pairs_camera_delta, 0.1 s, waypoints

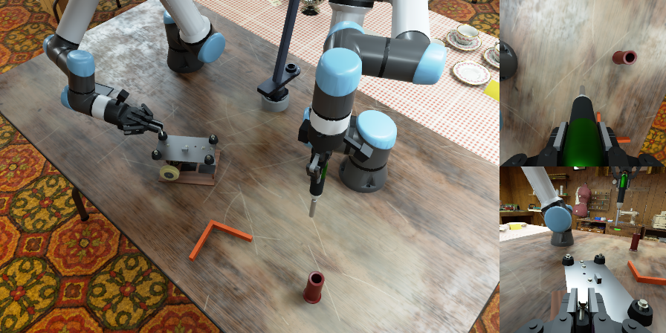R -292 -124 1330, 94 33 -9, -31 70 -64, 11. L 155 5 967, 0 62 78, -46 69 -55, 31. Camera 1859, 0 -63 -78

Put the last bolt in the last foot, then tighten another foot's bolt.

R: position x=+0 y=+3 z=+4 grip=-11 | L: position x=+0 y=+0 z=-1 rotation rx=+0.0 ry=-0.3 rz=+0.2 grip=-30
